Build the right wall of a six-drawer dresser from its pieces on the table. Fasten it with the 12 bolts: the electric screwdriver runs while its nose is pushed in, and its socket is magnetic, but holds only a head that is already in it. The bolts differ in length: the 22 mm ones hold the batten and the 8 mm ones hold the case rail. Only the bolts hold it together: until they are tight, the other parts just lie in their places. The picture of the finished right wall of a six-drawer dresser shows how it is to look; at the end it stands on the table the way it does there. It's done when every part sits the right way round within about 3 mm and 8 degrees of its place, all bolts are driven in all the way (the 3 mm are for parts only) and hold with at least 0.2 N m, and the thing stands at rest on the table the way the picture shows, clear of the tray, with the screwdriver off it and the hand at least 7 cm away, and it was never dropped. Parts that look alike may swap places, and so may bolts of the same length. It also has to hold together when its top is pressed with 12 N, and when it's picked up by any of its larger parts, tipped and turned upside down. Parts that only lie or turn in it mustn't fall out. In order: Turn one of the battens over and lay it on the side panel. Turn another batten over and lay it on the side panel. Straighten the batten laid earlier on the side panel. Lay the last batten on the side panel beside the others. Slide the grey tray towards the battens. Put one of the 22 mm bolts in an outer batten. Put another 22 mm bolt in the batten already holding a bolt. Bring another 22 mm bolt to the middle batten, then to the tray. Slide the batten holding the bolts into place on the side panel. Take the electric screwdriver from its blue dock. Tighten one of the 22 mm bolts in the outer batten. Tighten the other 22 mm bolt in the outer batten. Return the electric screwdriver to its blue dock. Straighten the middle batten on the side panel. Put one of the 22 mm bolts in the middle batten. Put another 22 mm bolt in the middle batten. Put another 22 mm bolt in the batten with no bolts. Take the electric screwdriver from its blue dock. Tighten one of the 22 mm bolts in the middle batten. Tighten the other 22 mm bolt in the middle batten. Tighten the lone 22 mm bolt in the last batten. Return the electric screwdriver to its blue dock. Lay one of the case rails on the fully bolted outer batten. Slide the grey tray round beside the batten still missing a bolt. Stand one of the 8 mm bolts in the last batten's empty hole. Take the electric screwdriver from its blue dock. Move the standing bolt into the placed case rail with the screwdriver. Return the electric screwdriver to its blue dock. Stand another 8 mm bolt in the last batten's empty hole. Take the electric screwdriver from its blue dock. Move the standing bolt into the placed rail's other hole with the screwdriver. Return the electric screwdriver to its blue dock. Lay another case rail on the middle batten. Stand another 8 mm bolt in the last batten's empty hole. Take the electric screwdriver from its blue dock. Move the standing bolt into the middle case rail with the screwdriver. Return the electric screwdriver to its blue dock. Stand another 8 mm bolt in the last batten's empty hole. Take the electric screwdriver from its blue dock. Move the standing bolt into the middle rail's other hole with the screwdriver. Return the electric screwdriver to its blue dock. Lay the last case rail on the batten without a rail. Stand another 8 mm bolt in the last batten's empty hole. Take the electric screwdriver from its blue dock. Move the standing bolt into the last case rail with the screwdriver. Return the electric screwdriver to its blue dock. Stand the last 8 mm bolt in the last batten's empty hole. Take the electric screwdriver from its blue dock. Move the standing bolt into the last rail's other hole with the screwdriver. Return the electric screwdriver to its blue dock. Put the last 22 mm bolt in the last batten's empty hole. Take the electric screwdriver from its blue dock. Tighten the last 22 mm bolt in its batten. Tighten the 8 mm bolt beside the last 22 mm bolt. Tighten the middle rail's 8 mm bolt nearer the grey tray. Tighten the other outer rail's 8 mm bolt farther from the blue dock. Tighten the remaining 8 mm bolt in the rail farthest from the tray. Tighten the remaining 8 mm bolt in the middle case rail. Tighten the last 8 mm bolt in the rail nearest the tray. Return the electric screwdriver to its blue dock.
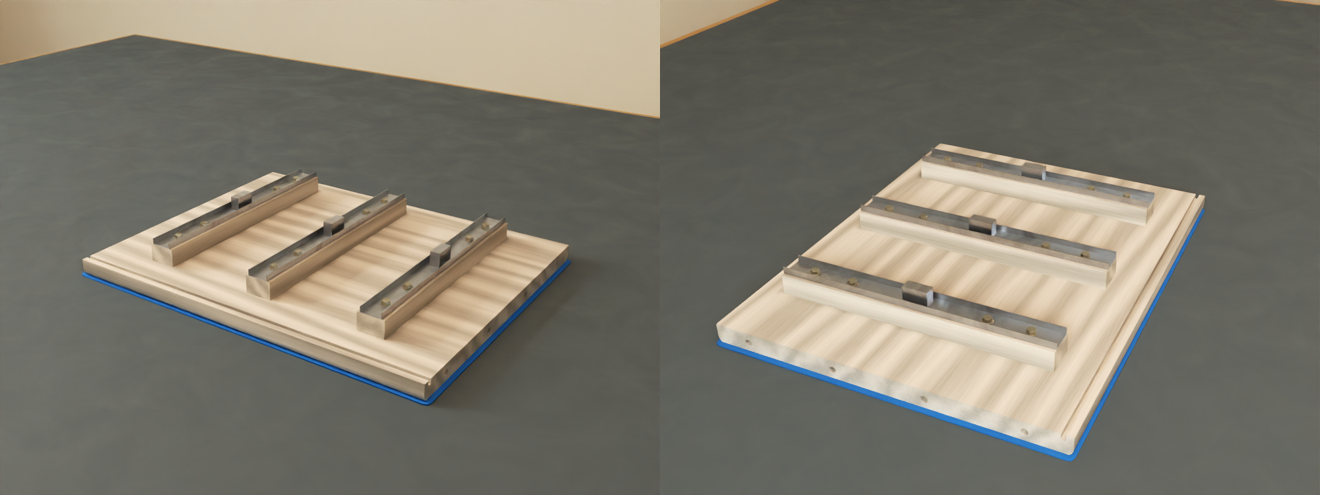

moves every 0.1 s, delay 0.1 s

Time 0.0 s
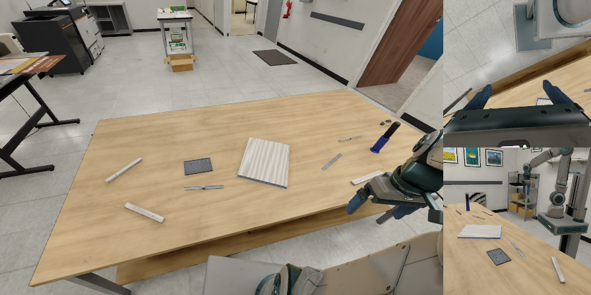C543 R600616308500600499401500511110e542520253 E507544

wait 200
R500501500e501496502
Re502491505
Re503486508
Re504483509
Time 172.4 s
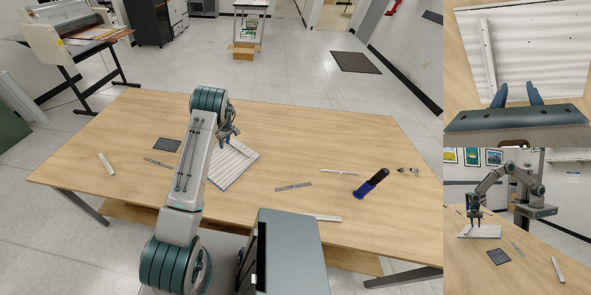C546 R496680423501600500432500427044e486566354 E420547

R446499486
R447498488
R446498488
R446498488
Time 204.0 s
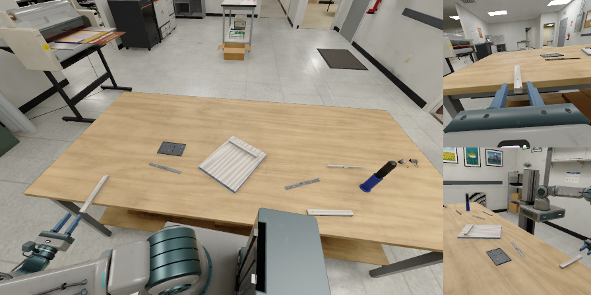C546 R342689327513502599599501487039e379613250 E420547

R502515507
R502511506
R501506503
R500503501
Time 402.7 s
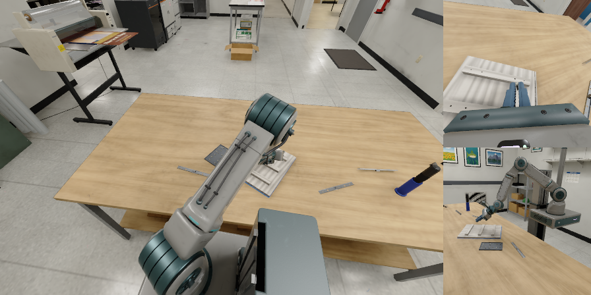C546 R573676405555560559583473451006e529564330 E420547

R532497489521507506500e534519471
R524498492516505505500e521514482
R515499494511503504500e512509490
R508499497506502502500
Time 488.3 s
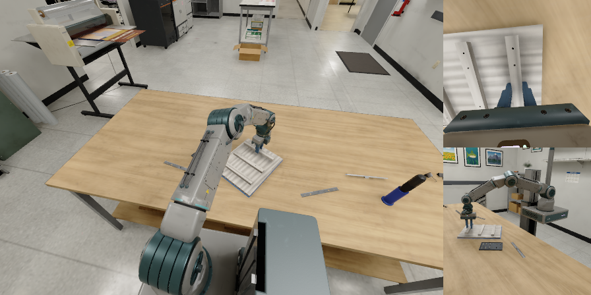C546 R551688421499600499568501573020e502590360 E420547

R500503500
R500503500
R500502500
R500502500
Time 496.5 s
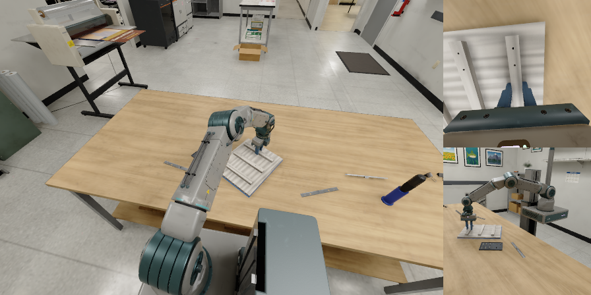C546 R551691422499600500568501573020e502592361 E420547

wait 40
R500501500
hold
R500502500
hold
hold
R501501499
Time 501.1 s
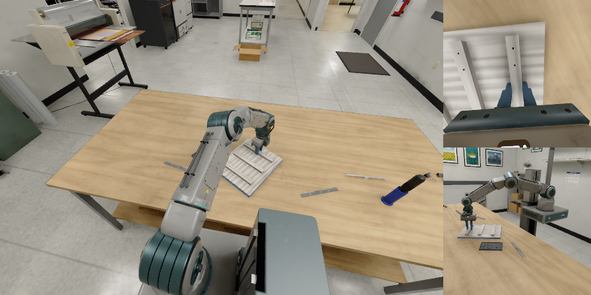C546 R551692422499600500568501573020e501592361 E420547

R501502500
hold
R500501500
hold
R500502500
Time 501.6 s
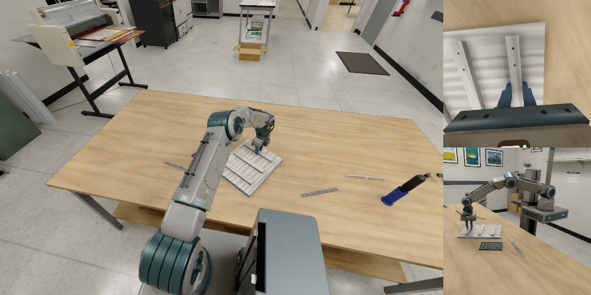C546 R551691422499600500568501573020e501592361 E420547

R501502500
hold
R500501500
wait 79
R500502500500500500519
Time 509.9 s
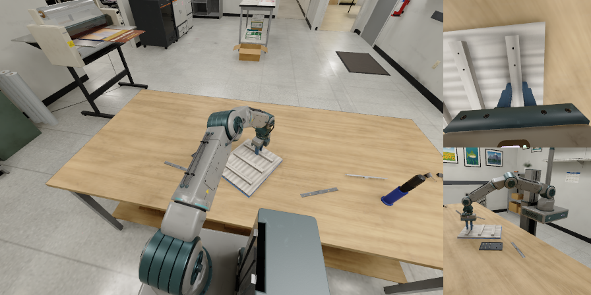C546 R551692422499600500568501573020e501592361 E420547

hold
hold
hold
hold
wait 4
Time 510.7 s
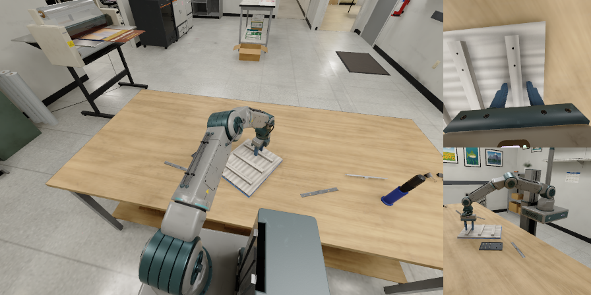C546 R551692422499600500568501573039e501593361 E420547

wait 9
R500498500
R500494500
R500489500
R501483500
R501479500
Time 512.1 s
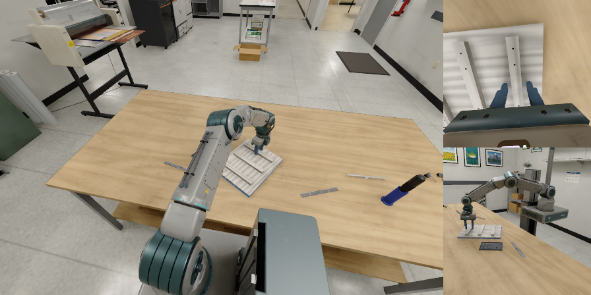C546 R551689422499600500568501573039e501591361 E420547

R501476499
R500478499
R499483499
R499489500
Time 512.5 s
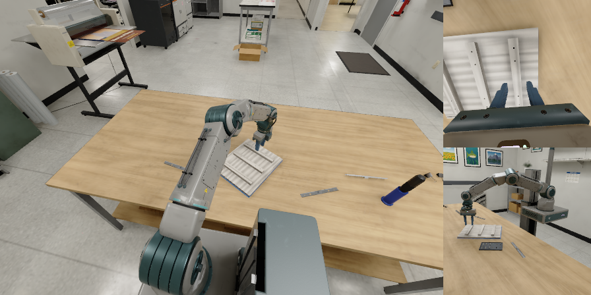C546 R551680421499600500568501573039e500586360 E420547

hold
hold
R500500500
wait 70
R500500500500500500482
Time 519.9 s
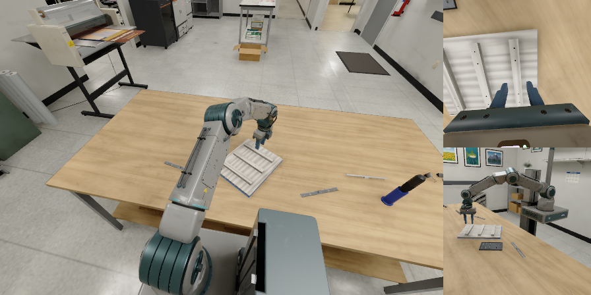C546 R551678421499600500568501573039e500584359 E420547

R496500500
R489500501499499499500
R478499502498499497500
R467499503497499496500
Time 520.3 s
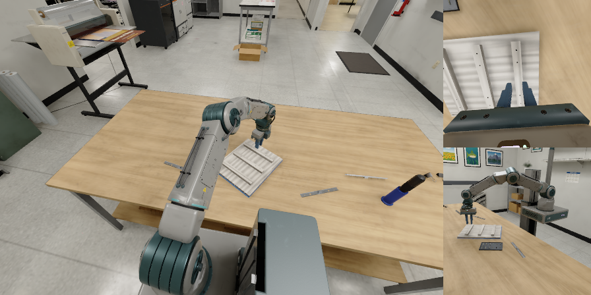C546 R548678422500600499568501574021e498584359 E420547

R457499504496499495500
R451499504495498494500
R448498504495498494500
R447499504495498494500
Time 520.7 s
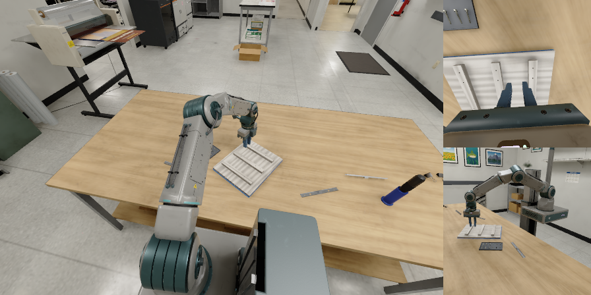C546 R528678423509599493566500575021e480580362 E420547

R448498505495498494500
R448498506495498494500
R448498505494498494500
R448499504494498495500
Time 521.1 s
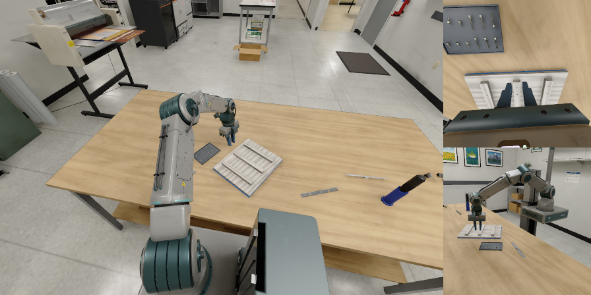C546 R507677425517597486564500577021e463581362 E420547

R451501504495498495500
R455503503496498495500
R463509503496499496500
R473515502497499497500
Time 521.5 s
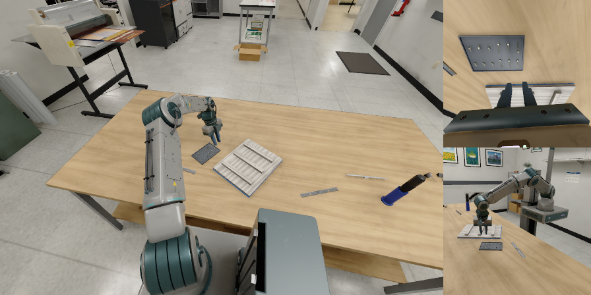C546 R488678427525595480562500579021e451585362 E420547

R485521501
R493523500
R499520499500500500500
R501515499
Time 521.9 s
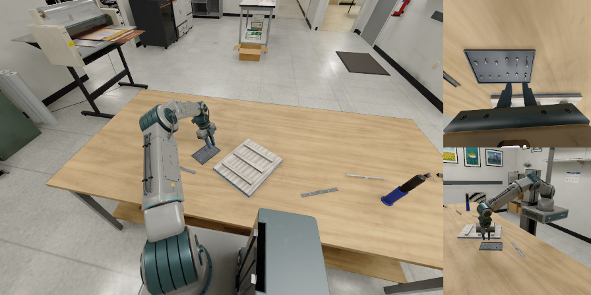C546 R484687427526594479561501579021e448592363 E420547

R500509499
hold
hold
hold
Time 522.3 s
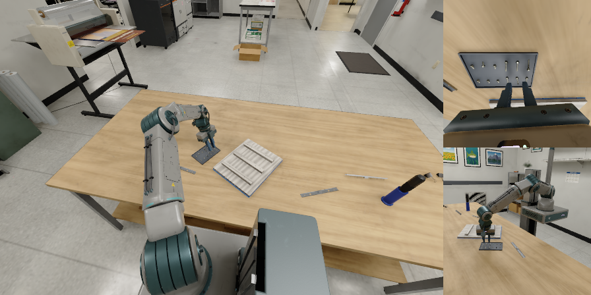C546 R484689426526594479561501579021e448593363 E420547

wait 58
R500501500500500500488
R500503500500499500500
R501504500500498500500
R501504500
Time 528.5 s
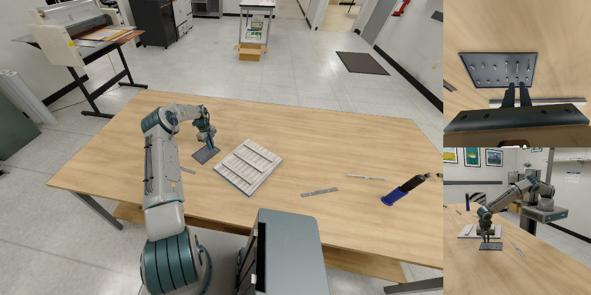C546 R484690426526594479561501579009e448594363 E420547

R500504500499498499500
R500505500499497499500
R500505499
R500504500
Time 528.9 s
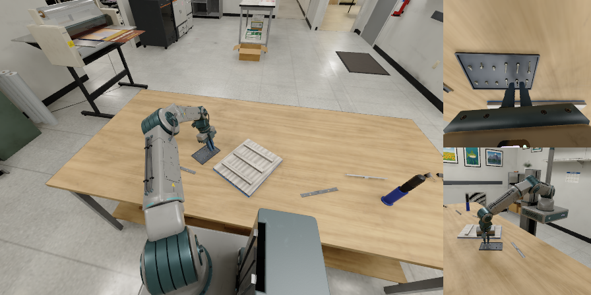C546 R485692426528594479558501581009e448595364 E420547

R500504500
R500504501
R500504500
hold
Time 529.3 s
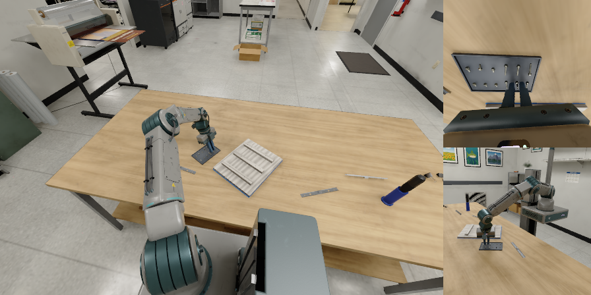C546 R485693427528594479558501582009e448596364 E420547

R499502500
R499502500
R500502500
R500502500
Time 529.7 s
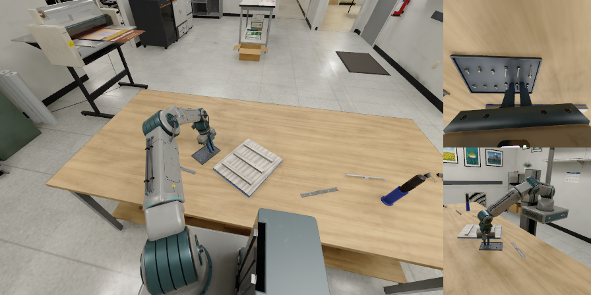C546 R484694427528594479558501581009e448597364 E420547

R500500500
hold
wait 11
R500500500500500500490
hold
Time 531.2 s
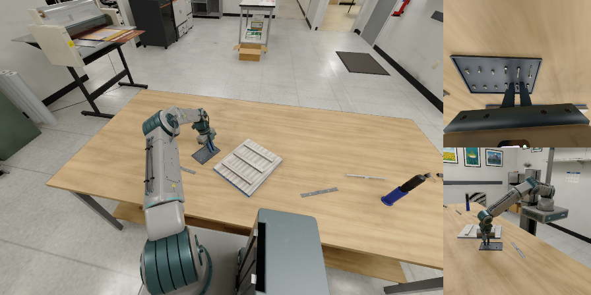C546 R484694427528594479558501581009e448597364 E420547

hold
hold
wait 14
R500499499
R501496499
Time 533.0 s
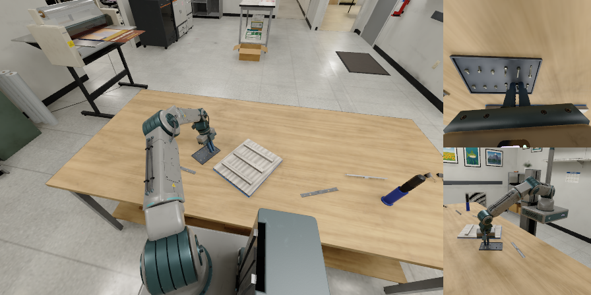C546 R484694427528594479558501581006e448597364 E420547

R501492500
R501487500501500500500
R503483500502502499500
R509481499506506497500
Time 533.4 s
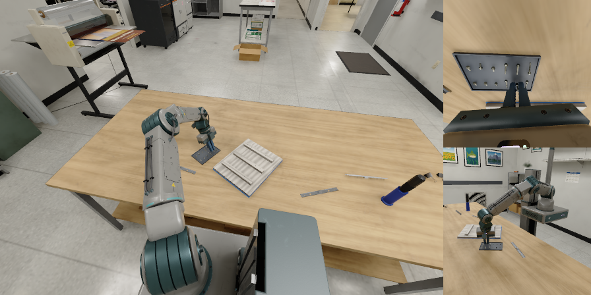C546 R485691426528594480558500581006e448593363 E420547

R518484497511510495500
R527487493517516493500
R534490490522520492500
R538492490526523492500
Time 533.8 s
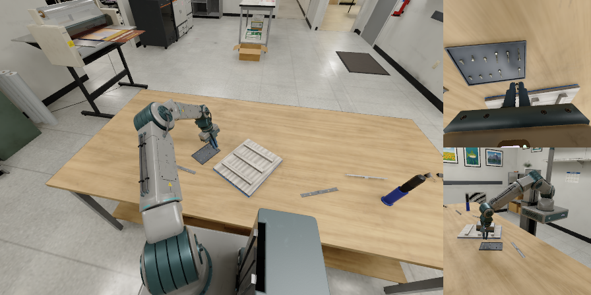C546 R493685425532594492571482568006e444584359 E420547

R540493490528523492500
R540493490529524493500
R540492489530523495500
R541492488531522497500
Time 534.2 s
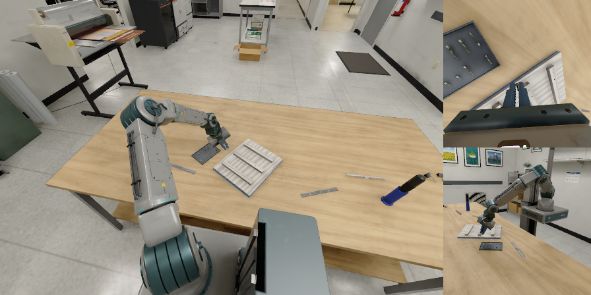C546 R509682421543589516584454529006e440577355 E420547

R541493487531521499500
R542494486531521501500
R543494485532520502500e572465496
R543492484533519503500
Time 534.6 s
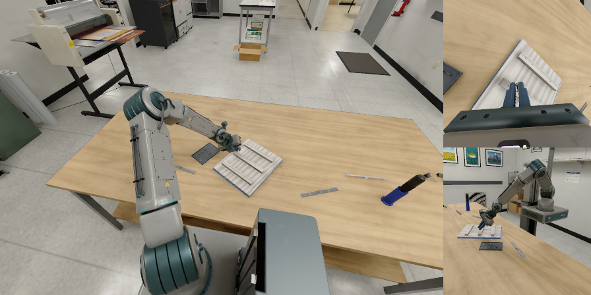C546 R523680416550579536586451488006e450570355 E420547

R542490485534517505500
R540490485534515506500e587490485
R537493486533513507500e584501483
R533498487530510507500e577510483
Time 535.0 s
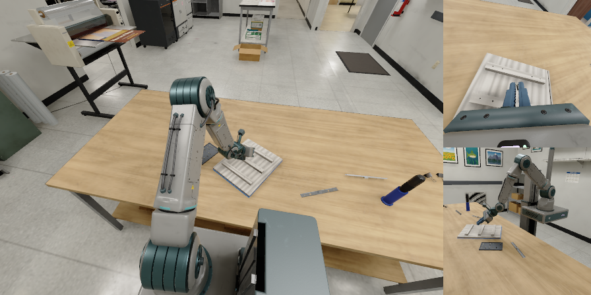C546 R542677409558558556579476444006e493561349 E420547

R527504490523507506500e566517486
R518512494515504503500e550522491
R509515497508503502500e535522496
R504514498504501501500
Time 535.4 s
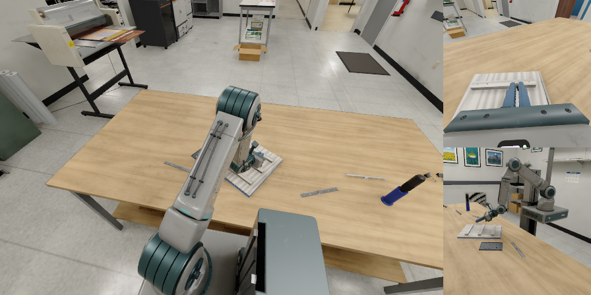C546 R552679406560545566574499433006e514568345 E420547

R501509499501500500500e513510498
R500505499
hold
hold
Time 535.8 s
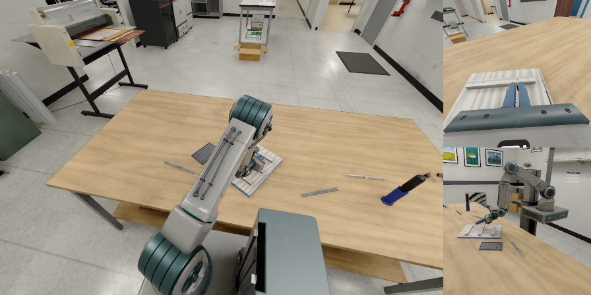C546 R552682405561544566573501432006e517571345 E420547

hold
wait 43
R501500500
R502500502e505502498
R503500504
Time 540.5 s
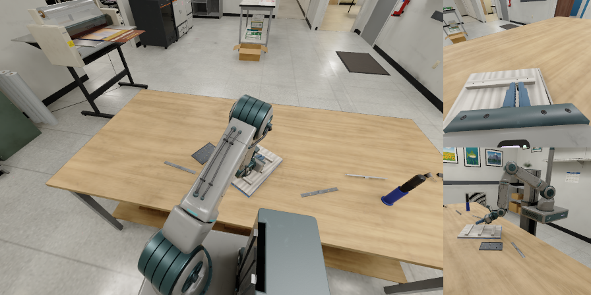C546 R552682405561544566573500432006e517571345 E420547

R504500504e510503496
R503500504
R504500504e511504494
R503501505
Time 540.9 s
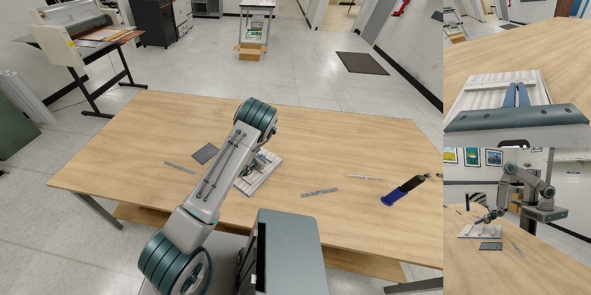C546 R554683407561544566573500432006e520572343 E420547

R504500504e511504494
R503500505
R504500504e511504494
R503500505
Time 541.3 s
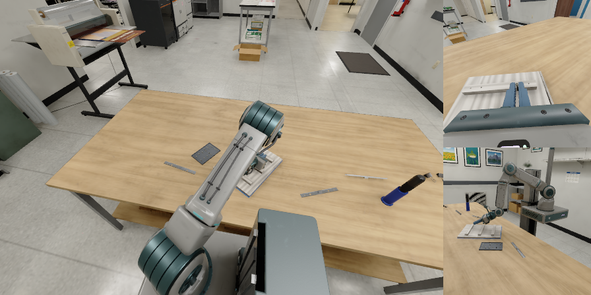C546 R555683409561544566574500432006e525574341 E420547

R505499504e511504493
R504500504
R505500503e511505493
R504500504
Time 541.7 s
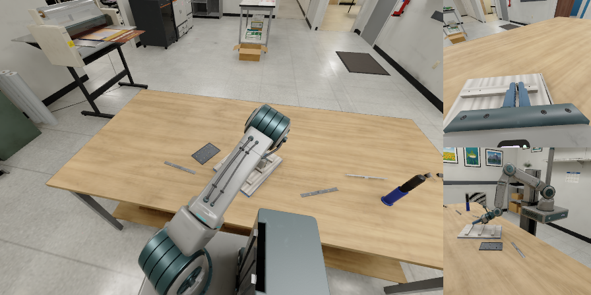C546 R557683411561544566574500432006e529575339 E420547

R504500504e510505494
R503500505
R503500504
R503500504
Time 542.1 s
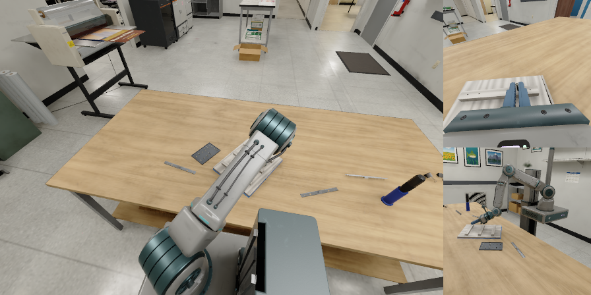C546 R558683413561544566573501432006e531577337 E420547

R502501502
R502502501
R501503500
R500503499
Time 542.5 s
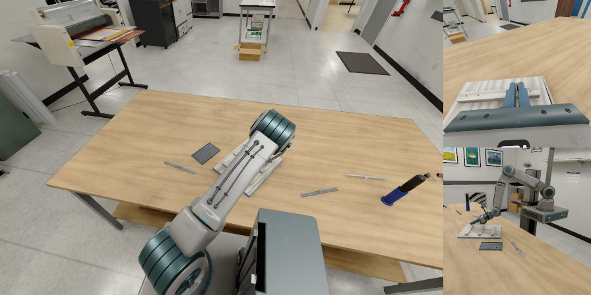C546 R559683413561544566574501432006e531578338 E420547

R500503499
R500503500
R500503500
R499502500
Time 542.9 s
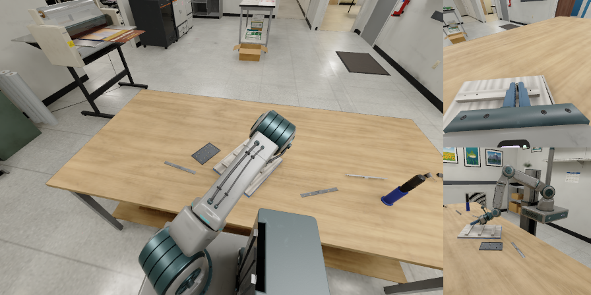C546 R559685413561544566574501432006e532579338 E420547

R499502500
R499503500e504503498
R500500500e500500500
hold
